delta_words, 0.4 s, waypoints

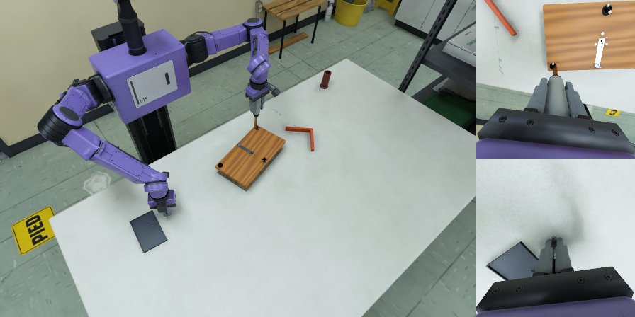R -279 1076 556, 0 100 -1, 99 0 14, 8. L 86 904 972, 1 100 -1, -76 0 -65, 32. Base. Camera 1088, 0 79 61, 100 0 0

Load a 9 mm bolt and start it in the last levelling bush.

R down 1 tipaway 0 close 2 L right 1 up 18 near 1 tipaway 0 close 32 B500500500
